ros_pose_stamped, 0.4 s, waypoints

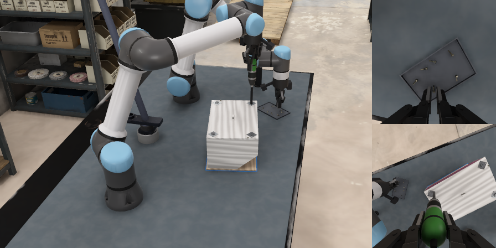R 463 127 359, 0 1 -100, -34 -94 -1, 35. L 563 361 52, -1 5 -100, -34 94 5, 10. Camera 736 -1582 1143, -28 80 -53, 95 29 -6
right_pose: {position: {x: 0.4631, y: 0.1268, z: 0.3588}, orientation: {x: -0.985, y: 0.174, z: 0.001, w: 0.004}}
right_gripper: {position: 0.0348}
left_pose: {position: {x: 0.5634, y: 0.3612, z: 0.0523}, orientation: {x: 0.173, y: -0.985, z: -0.023, w: 0.001}}
left_gripper: {position: 0.0095}

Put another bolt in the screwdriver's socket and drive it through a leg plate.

right_pose: {position: {x: 0.4633, y: 0.1269, z: 0.3548}, orientation: {x: -0.985, y: 0.174, z: 0.000, w: 0.003}}
right_gripper: {position: 0.0250}
left_pose: {position: {x: 0.5635, y: 0.3611, z: 0.0522}, orientation: {x: 0.173, y: -0.985, z: -0.023, w: 0.001}}
left_gripper: {position: 0.0098}
